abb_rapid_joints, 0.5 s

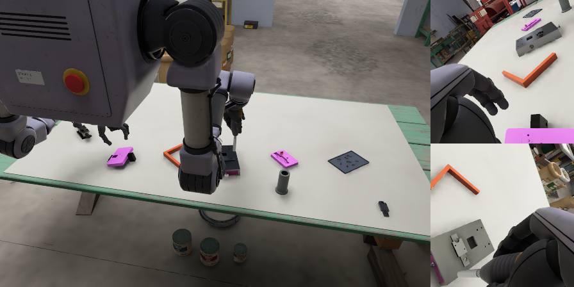R joints -3 1 122 9 -88 -43, 422 -266 230, 6 -28 -96, 76 63 -14, 26, tips 15 26 124, 22 67 125, 5 66 125, -12 60 122, -31 61 109. L joints -1 15 92 60 -68 -63, 431 221 100, 5 -24 -97, -55 80 -22, 53, tips 15 -16 124, 24 -82 126, 5 -84 125, -11 -40 65, -27 -37 58. Torso joints 605. Base. Camera -518 -374 827, 80 16 -58, 20 -98 1
T_ROB_R: MoveAbsJ [-3.5,0.7,122.1,9.4,-87.6,-43.2], vmax, fine, tool0;
T_ROB_R: g_MoveTo 26.1;
T_ROB_R: Set_thumb [15.0,25.6,124.2];
T_ROB_R: Set_index [22.3,67.2,125.5];
T_ROB_R: Set_middle [5.0,66.1,125.1];
T_ROB_R: Set_ring [-12.0,60.4,121.9];
T_ROB_R: Set_little [-31.0,61.2,109.3];
T_ROB_L: MoveAbsJ [-0.7,14.5,91.6,60.5,-68.4,-62.6], vmax, fine, tool0;
T_ROB_L: g_MoveTo 52.5;
T_ROB_L: Set_thumb [15.2,-15.9,124.3];
T_ROB_L: Set_index [23.7,-82.3,125.6];
T_ROB_L: Set_middle [5.0,-84.5,124.9];
T_ROB_L: Set_ring [-11.4,-40.4,65.0];
T_ROB_L: Set_little [-27.0,-37.5,58.3];
Set_torso [605.3];
Set_base [0.0,0.0,0.0];

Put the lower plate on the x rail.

T_ROB_R: MoveAbsJ [-3.7,0.7,122.5,8.7,-87.8,-42.6], vmax, fine, tool0;
T_ROB_R: g_MoveTo 11.5;
T_ROB_R: Set_thumb [19.6,63.6,108.3];
T_ROB_R: Set_index [20.3,40.4,114.6];
T_ROB_R: Set_middle [5.0,53.5,120.1];
T_ROB_R: Set_ring [-12.6,61.2,121.9];
T_ROB_R: Set_little [-31.4,61.7,109.3];
T_ROB_L: MoveAbsJ [3.0,12.9,85.7,63.1,-72.2,-68.7], vmax, fine, tool0;
T_ROB_L: g_MoveTo 62.5;
T_ROB_L: Set_thumb [15.3,-7.7,124.5];
T_ROB_L: Set_index [23.9,-85.4,125.1];
T_ROB_L: Set_middle [5.0,-85.7,125.4];
T_ROB_L: Set_ring [-11.4,-40.4,65.7];
T_ROB_L: Set_little [-27.0,-37.5,59.1];
Set_base [0.2,0.1,0.0];
